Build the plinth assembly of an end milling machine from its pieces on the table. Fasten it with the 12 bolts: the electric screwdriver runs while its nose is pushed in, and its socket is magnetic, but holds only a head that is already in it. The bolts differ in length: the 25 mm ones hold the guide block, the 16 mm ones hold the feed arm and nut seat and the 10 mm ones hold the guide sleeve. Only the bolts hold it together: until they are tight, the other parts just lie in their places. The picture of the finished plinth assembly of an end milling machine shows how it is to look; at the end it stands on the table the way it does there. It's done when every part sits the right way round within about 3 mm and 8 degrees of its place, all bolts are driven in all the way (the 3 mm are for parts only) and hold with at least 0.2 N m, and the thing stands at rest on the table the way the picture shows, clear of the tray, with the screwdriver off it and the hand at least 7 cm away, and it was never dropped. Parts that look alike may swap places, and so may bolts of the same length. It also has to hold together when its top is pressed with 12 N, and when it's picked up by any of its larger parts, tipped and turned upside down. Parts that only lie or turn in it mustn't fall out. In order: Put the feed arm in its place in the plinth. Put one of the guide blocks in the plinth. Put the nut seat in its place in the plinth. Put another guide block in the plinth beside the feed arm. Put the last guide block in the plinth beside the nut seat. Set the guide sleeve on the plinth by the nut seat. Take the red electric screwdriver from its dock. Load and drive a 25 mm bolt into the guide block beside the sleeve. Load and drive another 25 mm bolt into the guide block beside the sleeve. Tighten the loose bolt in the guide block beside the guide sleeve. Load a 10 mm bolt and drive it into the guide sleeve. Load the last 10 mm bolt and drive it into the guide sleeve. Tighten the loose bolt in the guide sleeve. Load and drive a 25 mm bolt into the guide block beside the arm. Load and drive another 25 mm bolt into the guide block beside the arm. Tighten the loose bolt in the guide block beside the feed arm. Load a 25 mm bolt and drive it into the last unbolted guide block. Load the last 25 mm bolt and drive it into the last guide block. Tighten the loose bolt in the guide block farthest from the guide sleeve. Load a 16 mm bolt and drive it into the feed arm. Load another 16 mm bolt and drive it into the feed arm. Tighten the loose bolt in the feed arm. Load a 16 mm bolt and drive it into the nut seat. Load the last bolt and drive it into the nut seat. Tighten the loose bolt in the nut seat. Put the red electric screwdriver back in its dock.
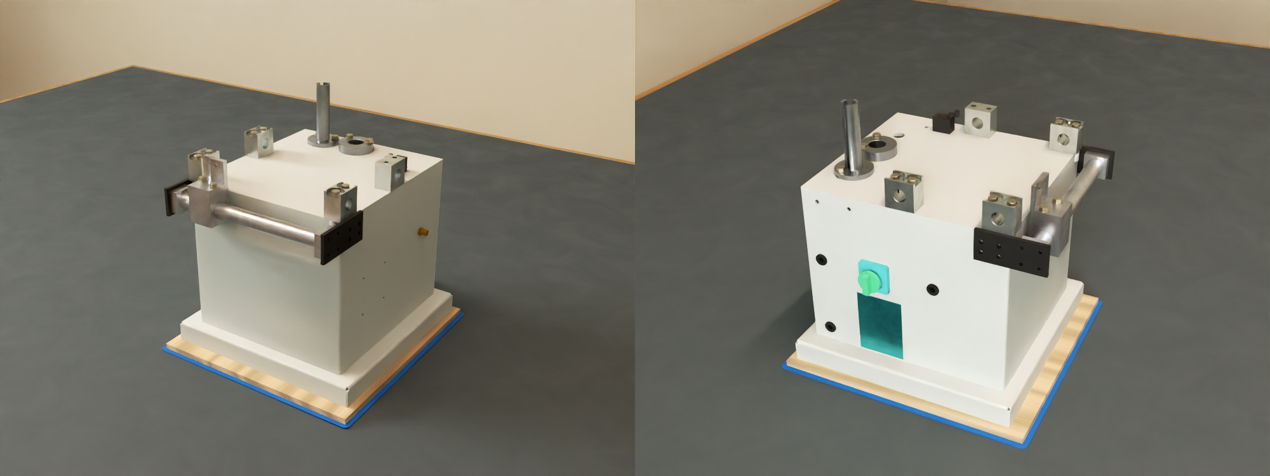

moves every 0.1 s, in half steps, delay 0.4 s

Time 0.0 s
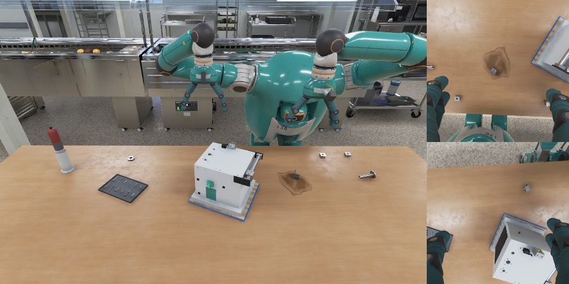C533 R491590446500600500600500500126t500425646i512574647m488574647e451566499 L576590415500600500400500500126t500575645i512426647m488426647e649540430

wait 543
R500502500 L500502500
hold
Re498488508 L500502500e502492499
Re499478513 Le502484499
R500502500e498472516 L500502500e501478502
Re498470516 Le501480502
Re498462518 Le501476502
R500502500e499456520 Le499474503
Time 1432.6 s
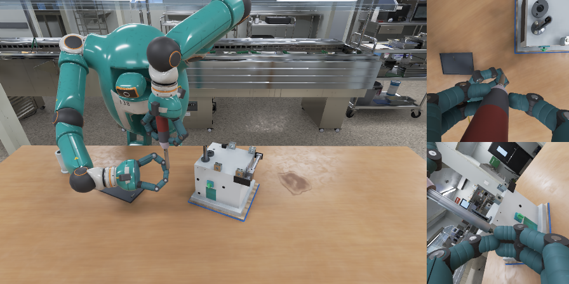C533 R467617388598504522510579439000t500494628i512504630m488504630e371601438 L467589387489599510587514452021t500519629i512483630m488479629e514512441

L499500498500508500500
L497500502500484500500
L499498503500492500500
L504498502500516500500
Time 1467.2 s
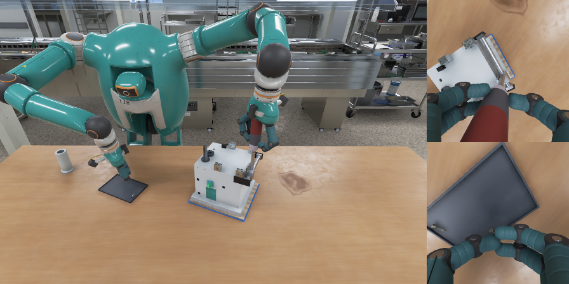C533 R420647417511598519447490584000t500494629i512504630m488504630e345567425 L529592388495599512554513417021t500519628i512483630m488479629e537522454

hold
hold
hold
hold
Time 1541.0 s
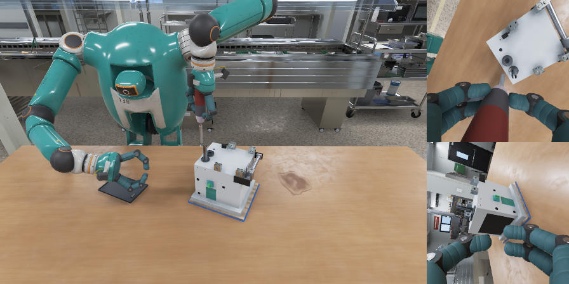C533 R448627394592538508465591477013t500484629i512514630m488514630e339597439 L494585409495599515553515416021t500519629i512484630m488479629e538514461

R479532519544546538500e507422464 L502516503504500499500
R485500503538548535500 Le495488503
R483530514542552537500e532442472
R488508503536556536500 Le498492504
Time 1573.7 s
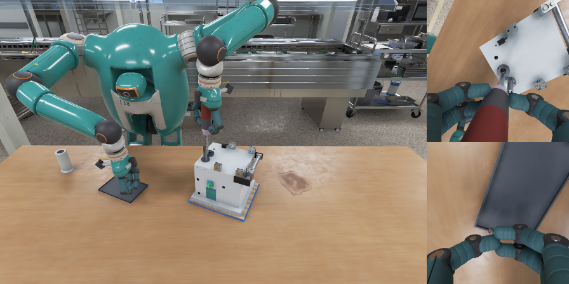C533 R431646400512599504496496600000t500494629i512504630m488504630e357565422 L495591408495599513554513417021t500519629i512484630m488479629e539515461

R528482491482438455500 L440472497
R529474486477440451500 L422472485
R530472487472442451500 L417474469
R533474488468444452500 L421478450
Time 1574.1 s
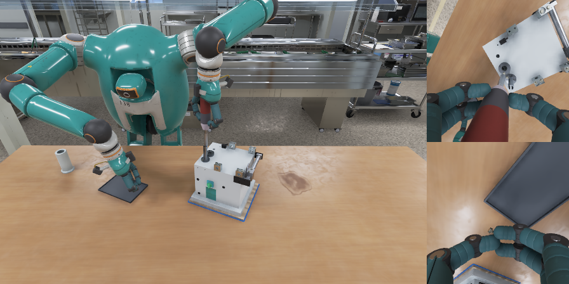C533 R437640398535593508458508590000t500494629i512503630m488504630e350569424 L493584409495599512554513417021t500519629i512484630m488479629e536511461

R534474487462448451500 L436484432
R534476487458452449500 L452490421
R535476488454456449500 L470494431
R535474488451460449500 L482496452
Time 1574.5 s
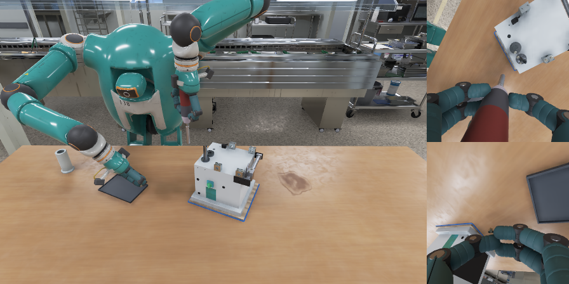C533 R444634395560578514432542560000t500494629i512503630m488504630e346579427 L476579404495599513554513417021t500519629i512484630m488479629e524507451

R534474489448464448500 L494498477
R534476489447468446500 L500498493
R535476488444474446500
R535476488443478447500
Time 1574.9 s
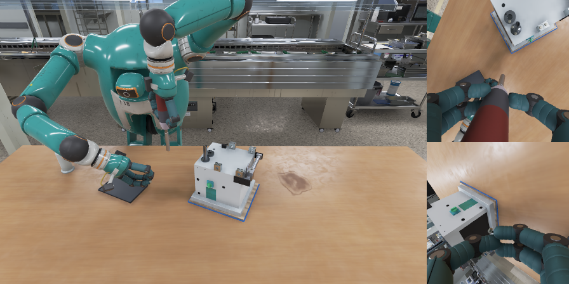C533 R452628392580557518441578518000t500494629i512503630m488504630e349590431 L467577389495599513554514417021t500519629i512484630m488479629e513509441

R533476488443484447500 L500500500
R532478490445490450500
R524484493457494461500
R518490495471496474500 Li500510495
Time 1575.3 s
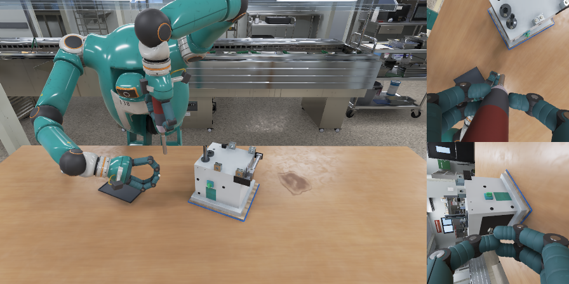C533 R460622390593530520476593473000t500494629i512503630m488504630e359600436 L467577387495599513554513417021t500519629i512484630m488479629e512510441

R511494498484498487500
hold
hold
hold
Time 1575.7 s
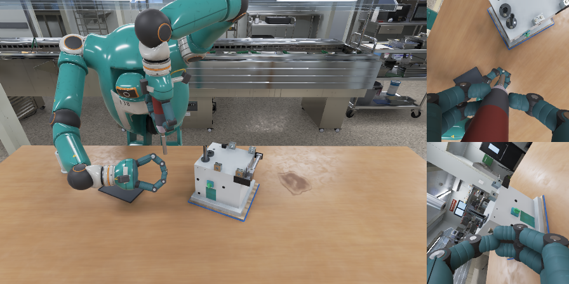C533 R466617388598506521508580441000t500494629i512503630m488504630e371601438 L467577387495599513554513417021t500519629i512484630m488479629e512510441

hold
hold
hold
hold
hold
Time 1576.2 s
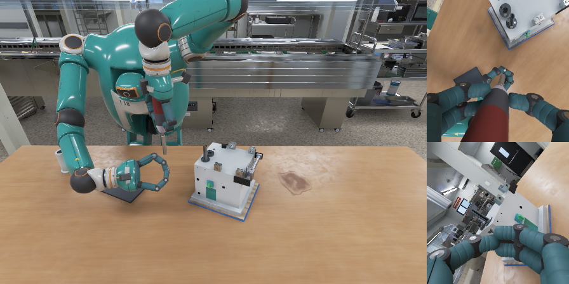C533 R467617388598503522511577438000t500494629i512503630m488504630e372601438 L467577387495599513554513417021t500519629i512484630m488479629e512510441

hold
hold
hold
hold
hold
hold
Lt500489494
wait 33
L500500500500504500500
R500500500501500504500 L500504500500510500500
R498500501502500506500 L500512500500522500500
R498498501503500505500 L502520499500536500500
R498500501503500505500 L501526497500544500500
R500500500 L501528497500546500500
L502526499501542502500
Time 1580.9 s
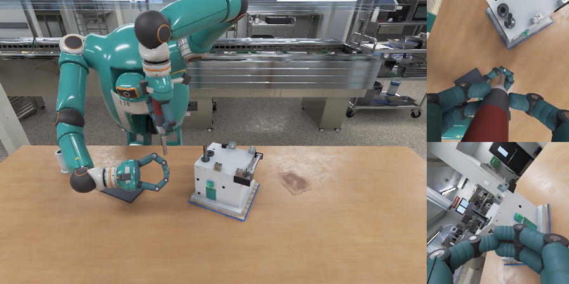C533 R467617388597505522509578438000t500494629i512503630m488504630e371601438 L467578387496599513547513413021t500519629i512484630m488479629e512510440

L502518499500532500500
L502508499500518500500
L500502500500508500500
hold
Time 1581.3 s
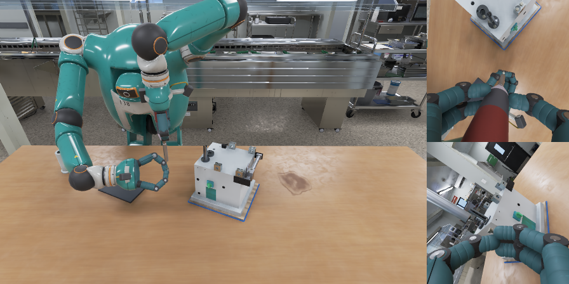C533 R467617388597507522508579439000t500494629i512503630m488504630e370601438 L467584387500599514516514402021t500519629i512484630m488479629e511514437

hold
hold
hold
hold
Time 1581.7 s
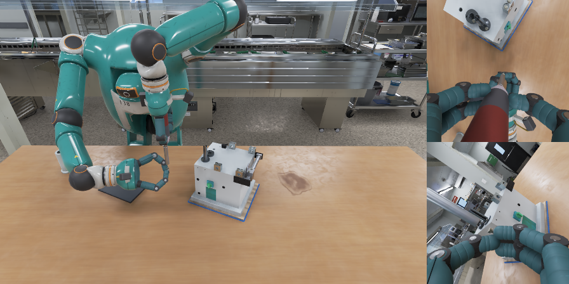C533 R467617388597507522508579439000t500494629i512503630m488504630e370601438 L467586387501599514508514401021t500519629i512484630m488479629e511515437

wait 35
L500504500500496500500
L500510500500492500500
L498512501500492500500
L498510501
L500508500
L500506500
L500504500e496496501
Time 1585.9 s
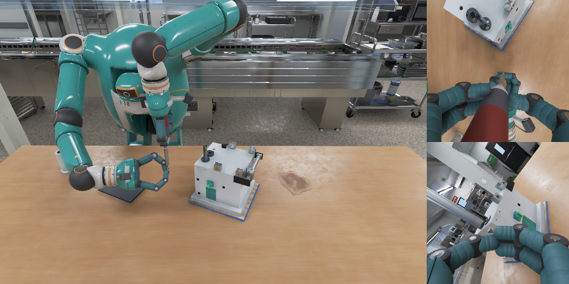C533 R467617388597507522508579439000t500494629i512503630m488504630e370601438 L467587387501599514511514402021t500519629i512484630m488479629e511516437

Re498502501 L498502501
L498500501500496500500
L501506502500492500500
L501494497498502501500
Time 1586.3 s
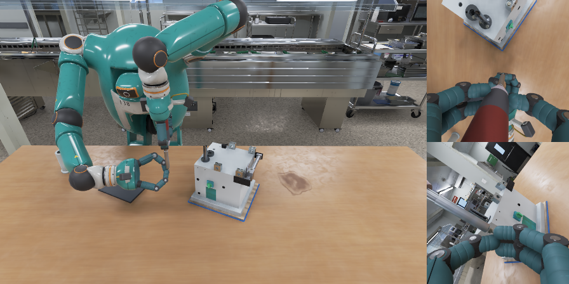C533 R467617388597507522508579439000t500494629i512503630m488504630e370600438 L467589387501599514512514402021t500519629i512484630m488479629e511516436

L501498497500518500500
L498500501500506500500
L497498502500484500500
L499498503500492500500
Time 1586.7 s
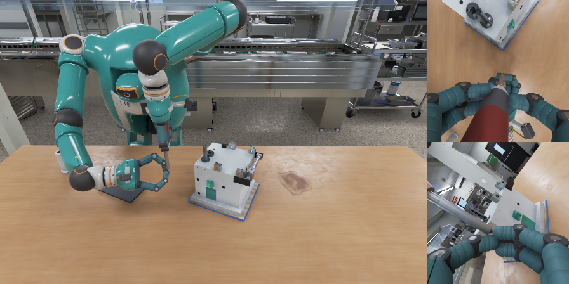C533 R467617388597507522508579439000t500494629i512503630m488504630e370601437 L467590387500599514515514402021t500519629i512484630m488479629e512516437

L501500502500516500500
L503500501500512500500e498496501
L502502499500490500500
L499502498500490500500
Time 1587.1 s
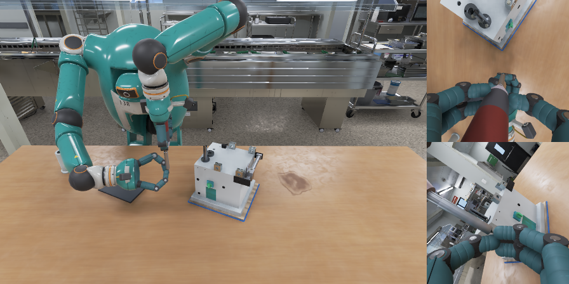C533 R467617388597507522508579439000t500494629i512503630m488504630e370601438 L467590387501599514515514402021t500519629i512484630m488479629e512517436

L499500498500504500500
L499500498500506500500
L500500500500496500500
hold
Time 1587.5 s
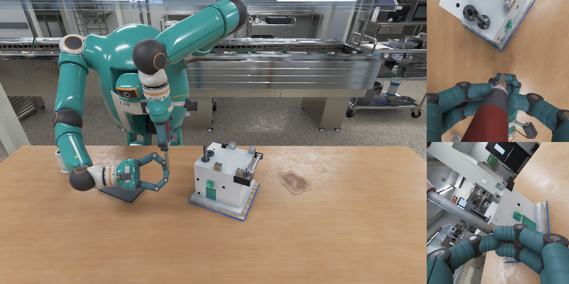C533 R467617388597507522508579439000t500494629i512503630m488504630e370601438 L467590387501599514513514402021t500519629i512484630m488479629e511516436

hold
L498498501500502500500
L498496501
L500492500
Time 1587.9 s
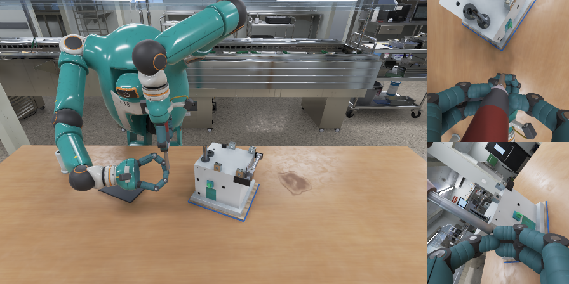C533 R467617388597507522508579439000t500494629i512504630m488504630e370601437 L467590386501599514513514402021t500519629i512484630m488479629e511516436

L500490500
L500488500
L500486500
L500488500
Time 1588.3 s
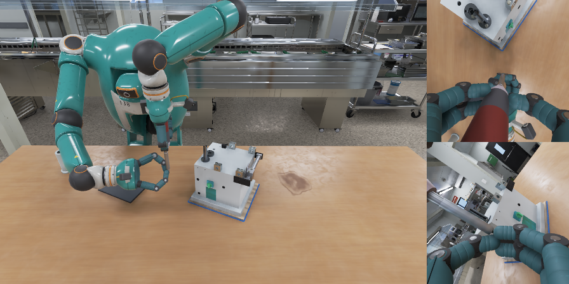C533 R467617388597507522508579439000t500494629i512503630m488504630e370601437 L467590387501599514512514402021t500519629i512484630m488479629e511516436

hold
hold
hold
hold
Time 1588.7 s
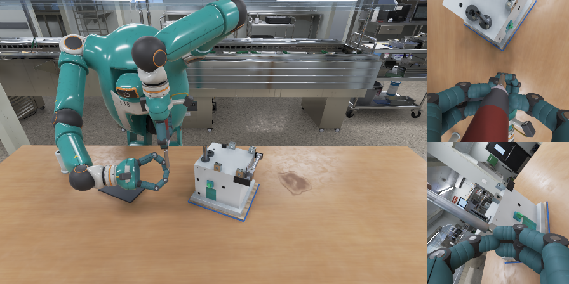C533 R467616388597507522508579439000t500494629i512503630m488504630e370601437 L467588387501599514512514402021t500519629i512484630m488479629e511516437

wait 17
Li500509496
hold
hold
Lt500488493
hold
hold
hold
hold
hold
Ri500500499
Rt500497500i500504500m500503500
Rt500493501i500508501m500508501 Li500510495
Rt500492501i500509501m500509501
Ri500507501
hold
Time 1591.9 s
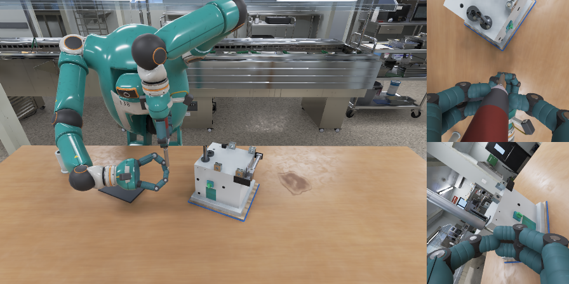C533 R467617388597507522508579439000t500494629i512503630m488504630e370601437 L467587387501599514512514402021t500519629i512484630m488479629e511515437

hold
hold
Rt500493500i500507500m500507500
Rt500491501i500509500m500509500
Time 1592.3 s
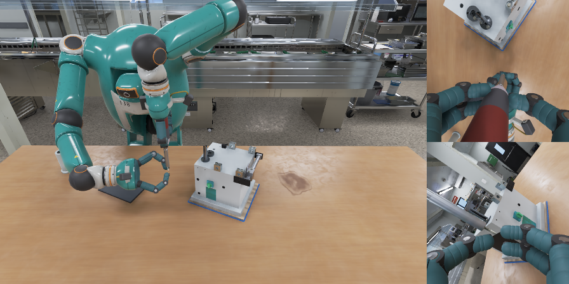C533 R467617388597507522508579439009t500486630i512512631m488512631e370601437 L467588387501599514512514402021t500519629i512484630m488479629e511515437

hold
Rt500496500
hold
hold
hold
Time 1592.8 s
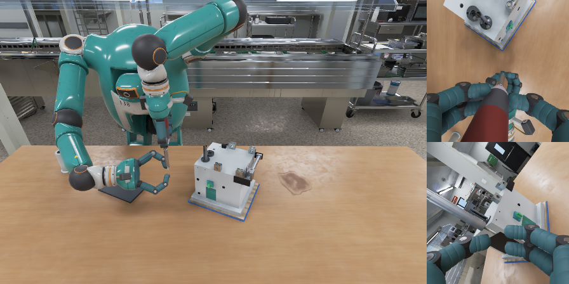C533 R467617388597507522508579439019t500481630i512517631m488517631e370601437 L467588387501599514512514402021t500519629i512484630m488479629e511515437

hold
Rt500498500i500503500m500503500 L500496500
R500502500 L500494500
R494504499t500497500 L500488500
R487504499 L500482500
R475504495 L502478506500498500500
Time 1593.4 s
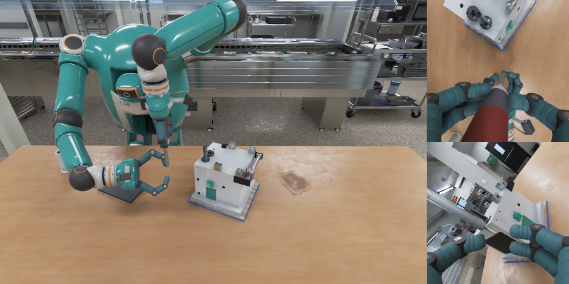C533 R467617388597507522508579439028t500477630i512522631m488522631e370601437 L467588387501599514512514402021t500519629i512484630m488479629e511515437

R464504493 L504476521500494500500
R453500491 L515478543500488500500
R440494490 L525484565500482500500
R433488487 L537490576500476500500e563478559
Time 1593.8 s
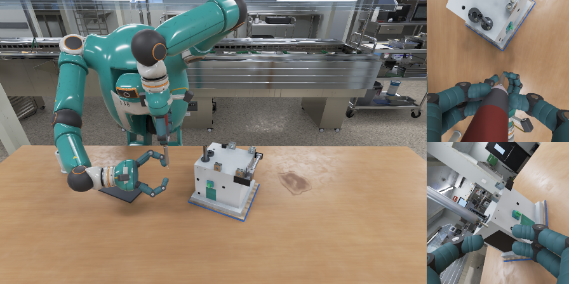C533 R464618388597507522508579439033t500474630i512524631m488525631e368602438 L467584387501599514512514402021t500519629i512484630m488479629e511514438

R432490485e458494499 L547492574500472500500
R442490486 L559494564501470502500
R458502492 L572506553503472501500e566508562
R480488492e487496499 L576498538500474500500
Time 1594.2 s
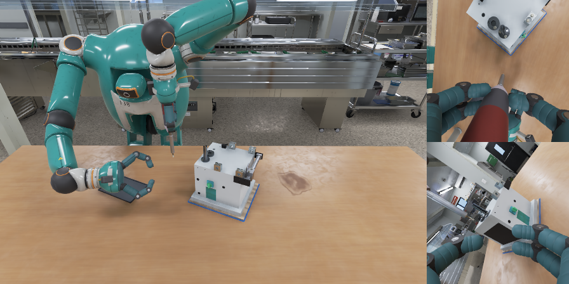C533 R452617385597507522507579439034t500474630i512525631m488525631e360602438 L472581399500599514525513404021t500519629i512484630m488479629e522510447

R492494498 L580506526500474500500e551514558
L569524516504478499500
L545510503500488500500
L526522502502494499500
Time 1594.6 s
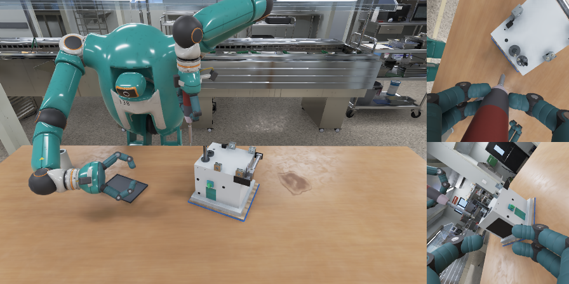C533 R443613382597507522508578438034t500474630i512525631m488525631e355599437 L487580411496599512544512411021t500519629i512484630m488479629e536511461

L510520501
L500510500
hold
hold
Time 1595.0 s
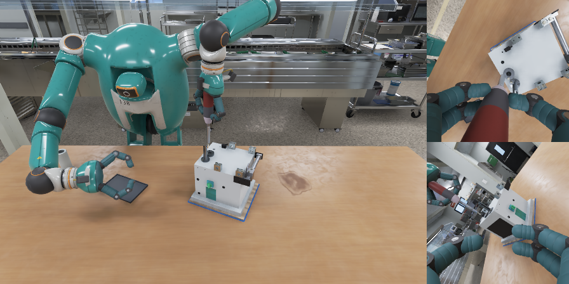C533 R442615383597507522508579439034t500474630i512525631m488525631e355601437 L498585413495599513554514417021t500519629i512484630m488479629e542515467

hold
hold
hold
hold
hold
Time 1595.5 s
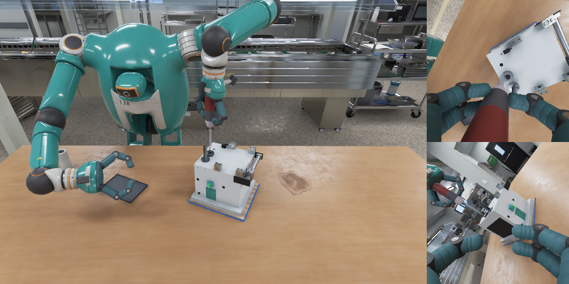C533 R442615383597507522508579439034t500474630i512525631m488525631e355601437 L498587413495599513554514417021t500519629i512484630m488479629e542515466

hold
hold
hold
hold
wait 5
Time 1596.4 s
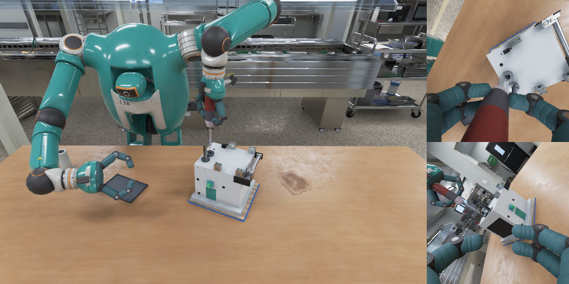C533 R442615383597507522508579439034t500474630i512525631m488525631e355601437 L498587413495599513554514417021t500519629i512484630m488479629e542515466

hold
hold
hold
hold
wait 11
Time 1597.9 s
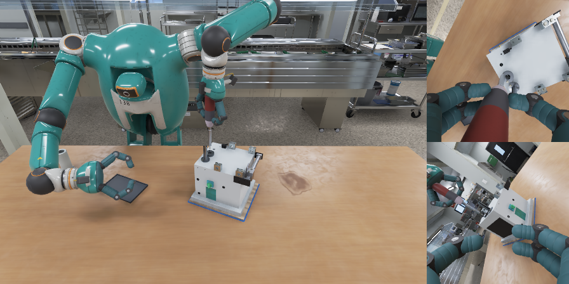C533 R442615383597507522508579439034t500474630i512525631m488525631e355601437 L498587413495599513554514417021t500519629i512484630m488479629e542515466

hold
hold
hold
hold
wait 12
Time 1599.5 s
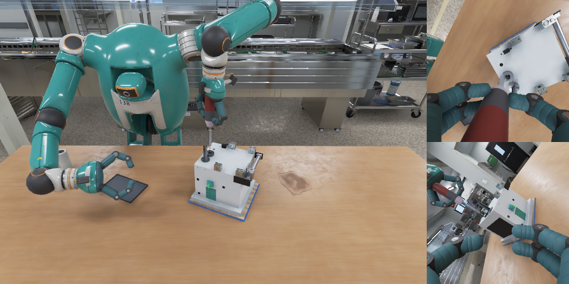C533 R442615383597507522508579439034t500474630i512525631m488525631e355601437 L498587413495599513554514417021t500519629i512484630m488479629e542515466

hold
hold
hold
hold
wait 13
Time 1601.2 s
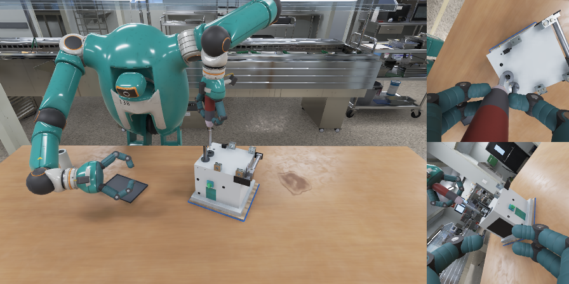C533 R442615383597507522508579439034t500474630i512525631m488525631e355601437 L498587413495599513554514417021t500519629i512484630m488479629e542515466

hold
hold
hold
hold
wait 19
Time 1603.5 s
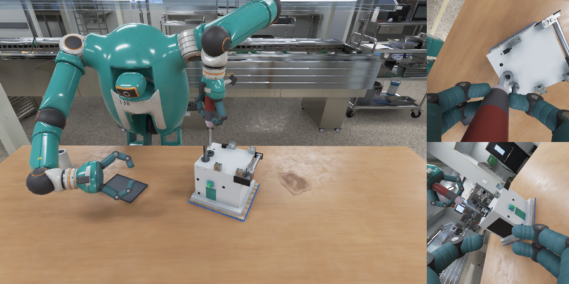C533 R442615383597507522508579439034t500474630i512525631m488525631e355601437 L498587413495599513554514417021t500519629i512484630m488479629e542515466

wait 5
L499500498
L497502499498500501500
L497502499
hold
L499502498
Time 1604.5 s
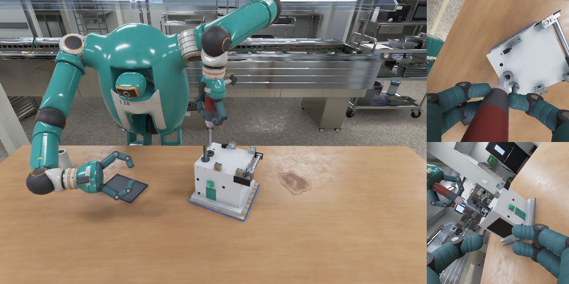C533 R442615383597507522508579439034t500474630i512525631m488525631e355601437 L498587413495599513554514417021t500519629i512484630m488479629e542515466

L499504498
L500504500
L500508500
L501510502
